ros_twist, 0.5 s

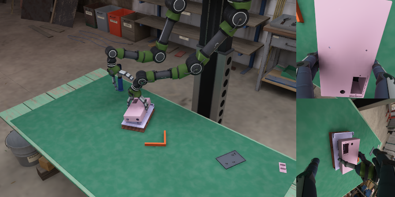R 478 -350 217, -19 62 -76, -42 65 63, 126, tips 0 -75 146, 12 74 146, -12 74 146. L 511 -186 107, -6 15 -99, 44 -88 -16, 118, tips 0 71 146, 12 -64 148, -12 -64 148. Base. Camera 1633 964 1231, -61 -57 -55, -68 73 -1

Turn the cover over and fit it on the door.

right_twist: {linear: {x: 0.000, y: 0.000, z: 0.000}, angular: {x: 0.00, y: 0.00, z: 0.00}}
right_gripper: {position: 0.126}
right_thumb: {thumb_x: 0.000, thumb_y: 0.000, thumb_z: 0.000}
right_index: {index_x: 0.000, index_y: 0.000, index_z: 0.000}
right_middle: {middle_x: 0.000, middle_y: 0.000, middle_z: 0.000}
left_twist: {linear: {x: -0.008, y: 0.008, z: -0.021}, angular: {x: -0.26, y: -0.13, z: 0.00}}
left_gripper: {position: 0.103}
left_thumb: {thumb_x: 0.000, thumb_y: 0.000, thumb_z: 0.000}
left_index: {index_x: 0.000, index_y: 0.000, index_z: 0.000}
left_middle: {middle_x: 0.000, middle_y: 0.000, middle_z: 0.000}
cmd_vel: {linear: {x: 0.000, y: 0.000}, angular: {z: 0.000}}
